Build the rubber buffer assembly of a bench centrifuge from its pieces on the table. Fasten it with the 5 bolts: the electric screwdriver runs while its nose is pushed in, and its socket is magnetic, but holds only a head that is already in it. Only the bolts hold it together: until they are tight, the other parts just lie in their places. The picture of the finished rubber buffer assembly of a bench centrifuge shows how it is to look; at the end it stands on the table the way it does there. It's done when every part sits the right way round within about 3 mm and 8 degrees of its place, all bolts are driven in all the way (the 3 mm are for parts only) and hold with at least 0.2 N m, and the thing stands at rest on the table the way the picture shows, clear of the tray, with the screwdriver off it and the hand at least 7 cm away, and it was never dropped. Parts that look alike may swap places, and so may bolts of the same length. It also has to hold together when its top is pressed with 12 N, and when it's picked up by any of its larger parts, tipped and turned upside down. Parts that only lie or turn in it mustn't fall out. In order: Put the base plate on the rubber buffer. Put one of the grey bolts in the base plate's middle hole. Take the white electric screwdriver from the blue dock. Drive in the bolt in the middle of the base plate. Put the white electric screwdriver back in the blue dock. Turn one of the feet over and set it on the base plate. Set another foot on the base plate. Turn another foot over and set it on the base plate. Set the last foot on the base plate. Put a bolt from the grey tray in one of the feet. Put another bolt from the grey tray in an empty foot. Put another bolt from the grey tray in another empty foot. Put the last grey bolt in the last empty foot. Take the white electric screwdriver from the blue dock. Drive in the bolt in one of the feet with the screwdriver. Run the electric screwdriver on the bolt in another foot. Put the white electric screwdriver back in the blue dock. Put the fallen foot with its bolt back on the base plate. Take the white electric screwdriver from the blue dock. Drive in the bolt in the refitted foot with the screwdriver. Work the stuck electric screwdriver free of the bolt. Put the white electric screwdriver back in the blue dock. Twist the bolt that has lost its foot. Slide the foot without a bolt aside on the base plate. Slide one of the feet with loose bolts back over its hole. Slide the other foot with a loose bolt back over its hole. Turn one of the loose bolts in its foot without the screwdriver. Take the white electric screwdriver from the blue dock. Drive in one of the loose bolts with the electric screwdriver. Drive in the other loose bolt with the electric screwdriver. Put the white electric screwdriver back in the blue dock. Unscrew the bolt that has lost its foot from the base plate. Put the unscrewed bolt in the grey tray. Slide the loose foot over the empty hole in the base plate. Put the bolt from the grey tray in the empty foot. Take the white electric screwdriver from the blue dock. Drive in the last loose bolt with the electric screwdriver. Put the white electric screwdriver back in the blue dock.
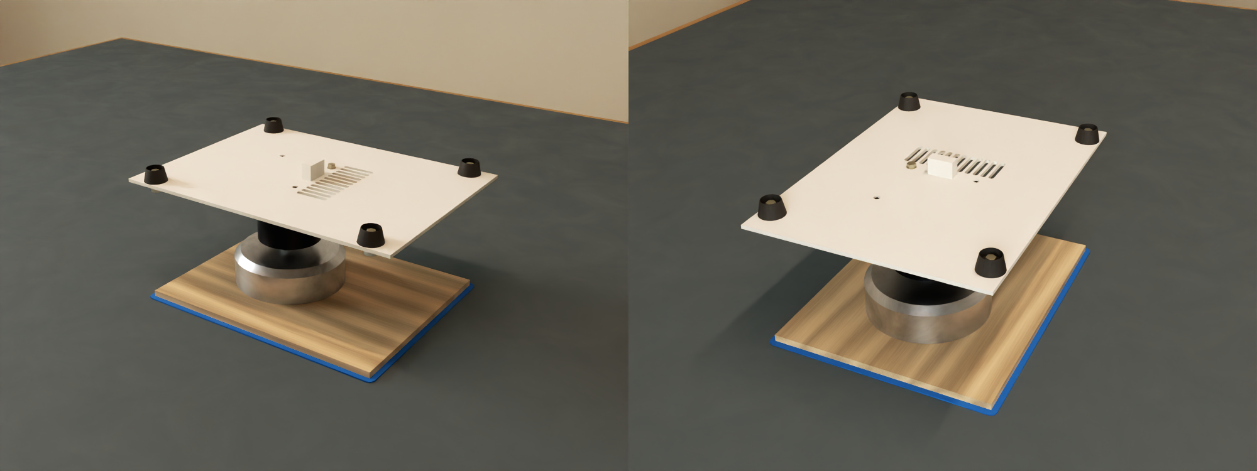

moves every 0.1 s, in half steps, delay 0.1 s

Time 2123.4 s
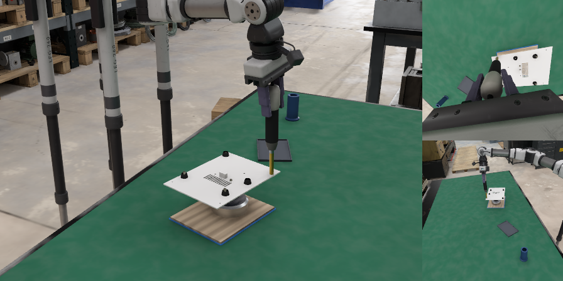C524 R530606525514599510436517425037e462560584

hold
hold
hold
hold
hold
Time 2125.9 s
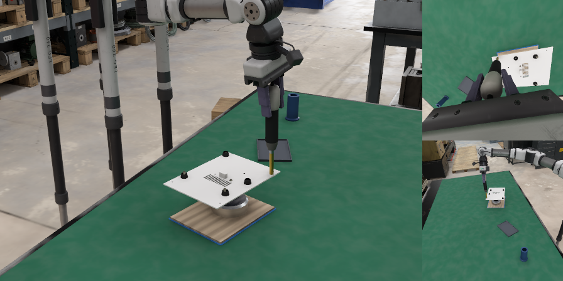C524 R530606525514598510436517425037e462560584

R474542491504504501500
R475540494503504502500
R476538495501504506500
R478534496500502507500
R480530497500502507500
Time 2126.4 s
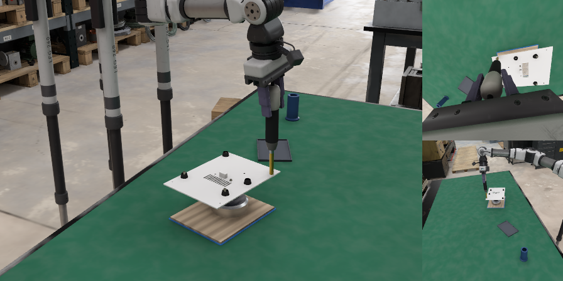C524 R531606525513599509436516425037e461559584

R480528500500502507500
R480524503501502506500
R482518504501502506500
R484514508501502506500
R486512509501502506500
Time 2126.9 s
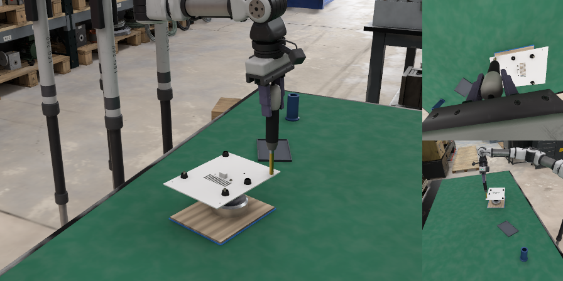C524 R530606525510599505435510425035e460558584

R487510510501502506500
R488510509501502506500
hold
hold
hold
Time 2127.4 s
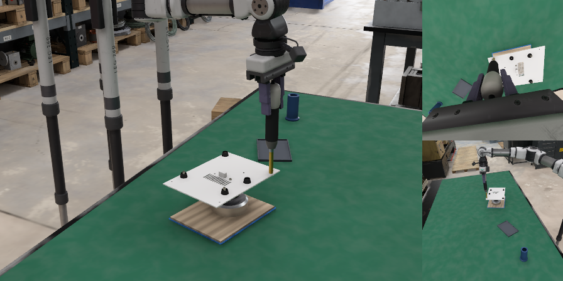C524 R530606525507600502434506425034e459557585

hold
hold
hold
hold
hold
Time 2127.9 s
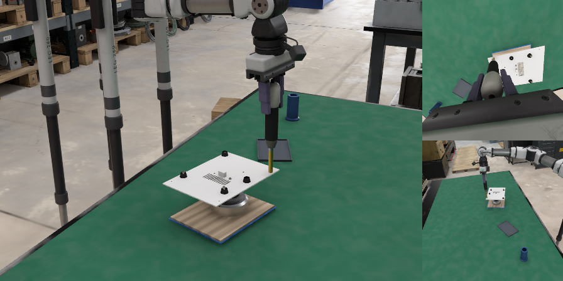C524 R530606526507600502434506425034e459557585

hold
hold
R492514507
R494512508
R495510506
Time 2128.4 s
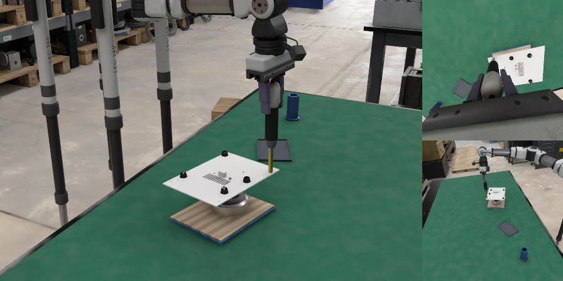C524 R530606526507600502434506425034e459557585

R495506506503500502500
R495504506
R492500504
R493502502
R493502502
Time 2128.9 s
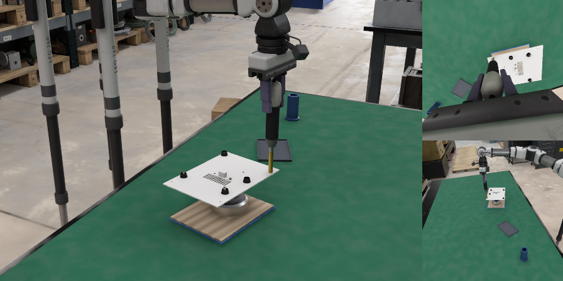C524 R530605527505600501434504425034e460556585

hold
R493504502504500498500
hold
hold
hold
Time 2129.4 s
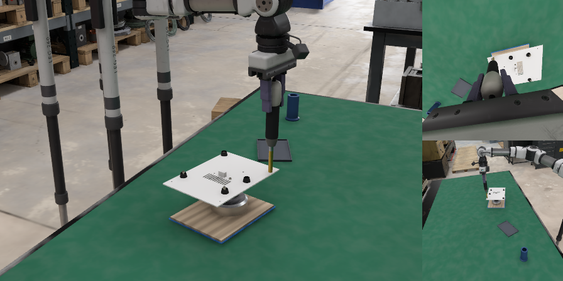C524 R530605527504600501434504425034e460556585

hold
hold
hold
hold
hold
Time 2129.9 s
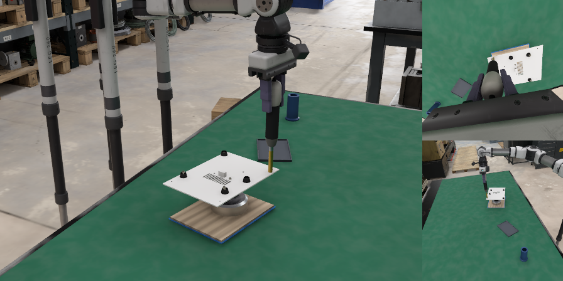C524 R530605527504600501434504425034e460556585

R494502501
R494500501
R493500502
R493498502503502500500
hold
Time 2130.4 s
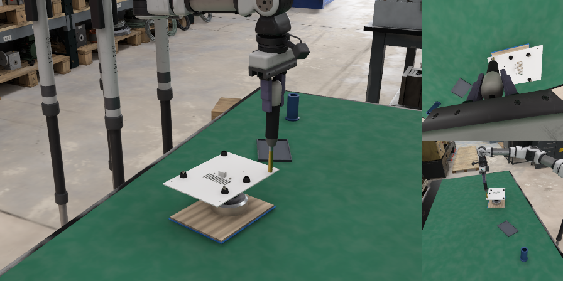C524 R530605527504600501434504425034e460556585

hold
hold
hold
hold
hold
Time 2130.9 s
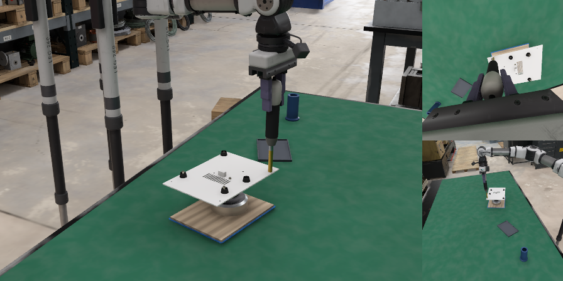C524 R530605527504600501434503425034e460555585

hold
hold
hold
hold
hold
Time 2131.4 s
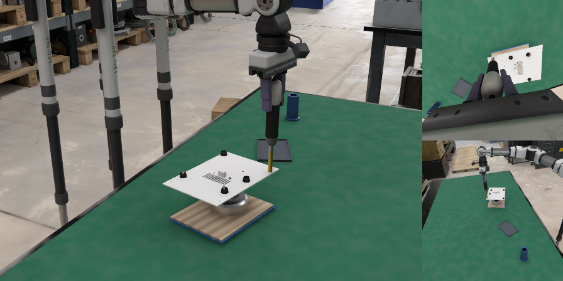C524 R530605527504600501434503425034e460555585

hold
hold
hold
hold
hold
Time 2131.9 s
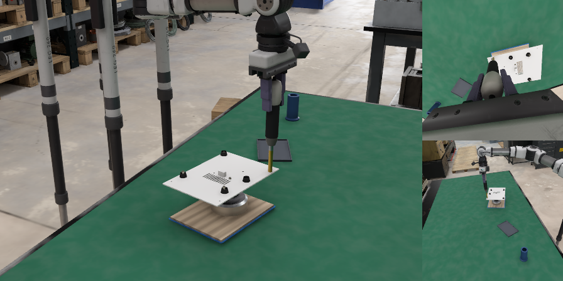C524 R530605527504600501434503425034e460555585

hold
hold
hold
hold
hold
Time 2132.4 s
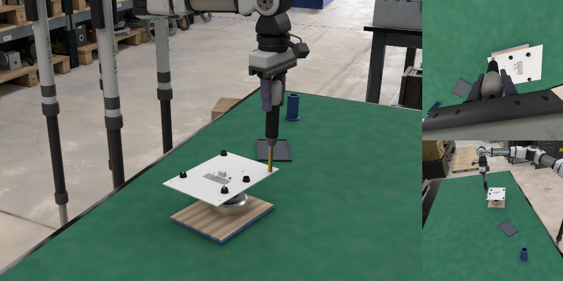C524 R530605527504600501434503425034e460555585

hold
hold
hold
hold
hold
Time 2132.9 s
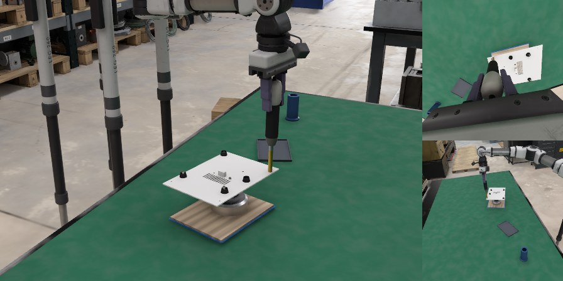C524 R530605527504600501434503425034e460555585

hold
hold
hold
hold
hold
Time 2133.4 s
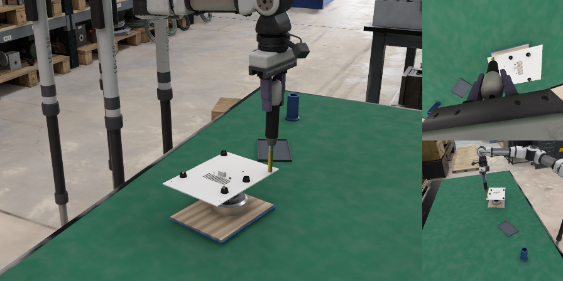C524 R530605527504600501434503425034e460555585

hold
hold
hold
hold
hold
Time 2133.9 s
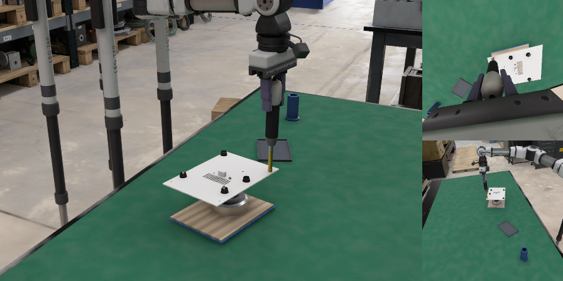C524 R530605527504600501434503425034e460555585

hold
hold
hold
hold
hold
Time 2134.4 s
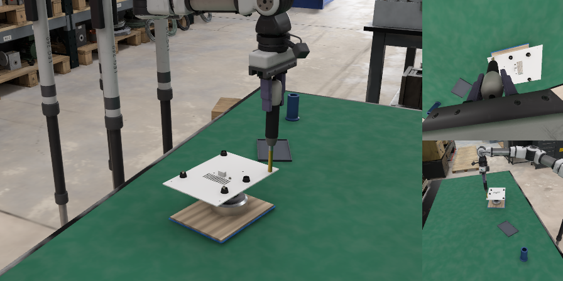C524 R530605527504600501434503425034e460555585

hold
hold
hold
hold
hold
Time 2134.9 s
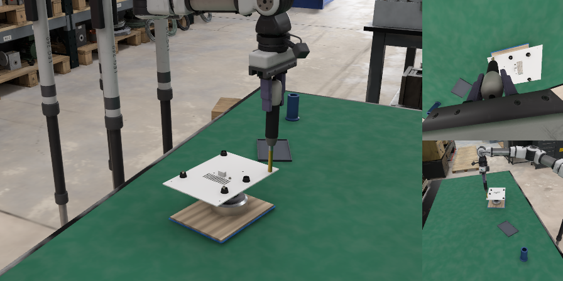C524 R530605527504600501434503425034e460555585

hold
hold
hold
hold
hold
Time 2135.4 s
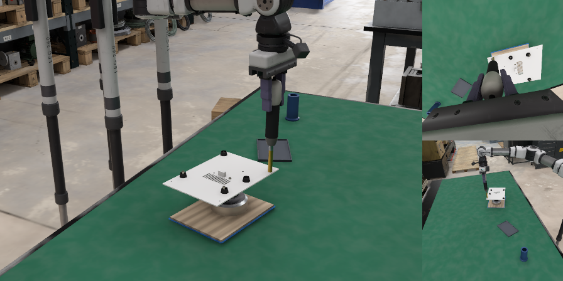C524 R530605527504600501434503425034e460555585

hold
hold
hold
hold
hold
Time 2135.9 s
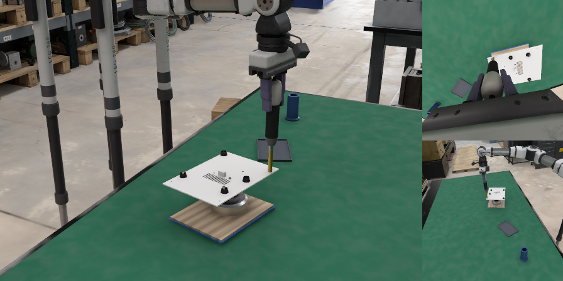C524 R530605527504600501434503425034e460555585

hold
hold
hold
hold
hold
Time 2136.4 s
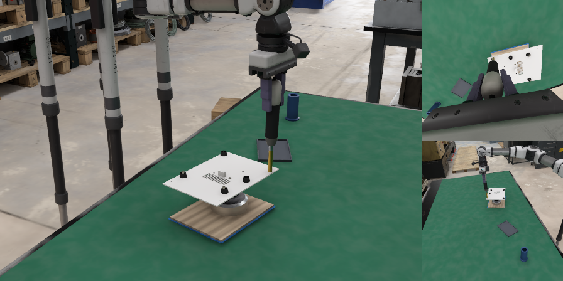C524 R530605527504600501434503425034e460555585

hold
hold
hold
hold
hold
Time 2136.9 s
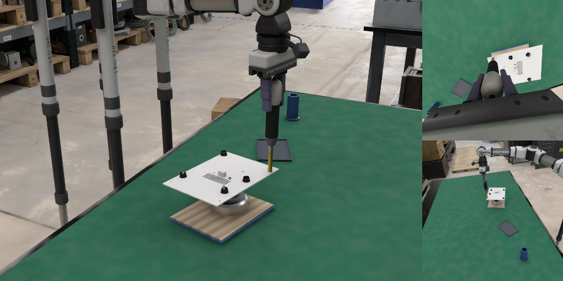C524 R530605527504600501434503425034e460555585

R493500502
hold
hold
hold
hold
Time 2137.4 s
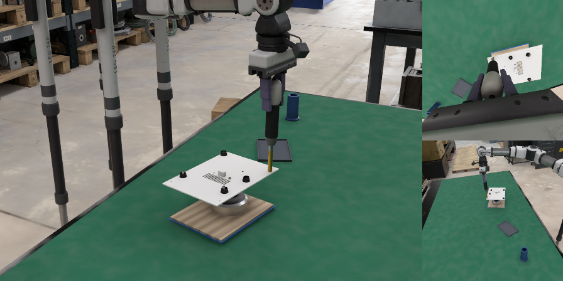C524 R530605527504600501434503425034e460555585

hold
hold
hold
hold
hold
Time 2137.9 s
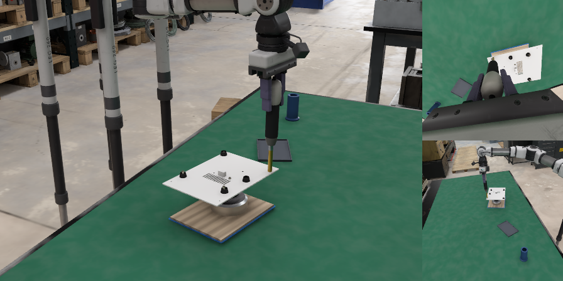C524 R530605527504600501434503425034e460555585

hold
hold
hold
hold
hold
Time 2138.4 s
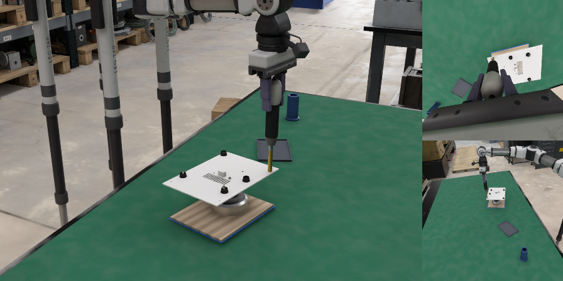C524 R530605527504600501434503425034e460555585

hold
hold
hold
hold
hold
